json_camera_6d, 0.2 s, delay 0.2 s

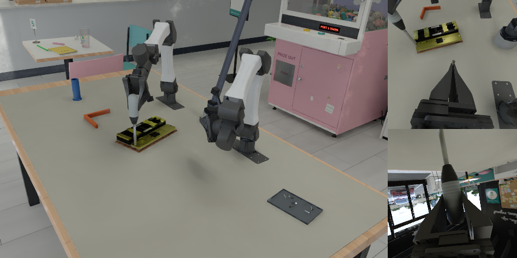R -229 -83 1334, -19 82 -54, 98 11 -17, 37. L 31 -34 1328, -59 15 79, 80 0 60, 2. Camera 723, 3 -89 -45
{"right": {"position": [-0.229, -0.083, 1.334], "rotation": [0.076, 0.562, 0.824, 0.979, 0.114, -0.168], "gripper": 0.037}, "left": {"position": [0.031, -0.034, 1.328], "rotation": [-0.089, -0.989, 0.121, 0.801, 0.001, 0.599], "gripper": 0.002}}

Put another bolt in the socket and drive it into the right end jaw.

{"right": {"position": [-0.229, -0.110, 1.317], "rotation": [0.073, 0.575, 0.815, 0.979, 0.115, -0.169], "gripper": 0.027}, "left": {"position": [0.031, -0.034, 1.328], "rotation": [-0.089, -0.988, 0.122, 0.801, 0.001, 0.599], "gripper": 0.000}}
